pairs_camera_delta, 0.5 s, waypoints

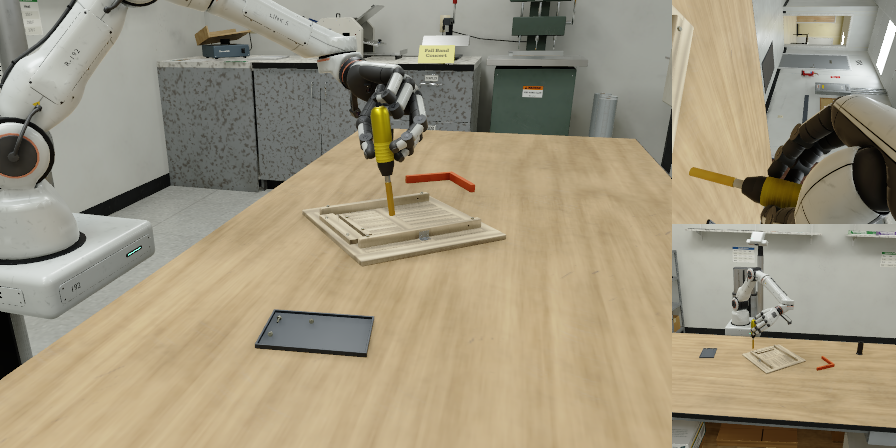R 86 -133 992, -19 81 -55, 93 -4 -37, 27, tips 21 42 176, 34 91 178, 9 89 178, -14 61 79, -31 60 72. Base. Camera 1167, -1 -94 -34

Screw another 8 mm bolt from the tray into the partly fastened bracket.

position x=-20 y=+37 z=-104 rotation rx=+0.9 ry=+1.0 rz=+3.3 grip=-15 thumb thumb_x=+0 thumb_y=+10 thumb_z=-2 index index_x=-1 index_y=-3 index_z=-1 middle middle_x=+0 middle_y=-6 middle_z=-2 ring ring_x=+0 ring_y=+0 ring_z=+0 little little_x=+1 little_y=+0 little_z=+0 | base forward=+0 left=+0 turn_left=+0.0
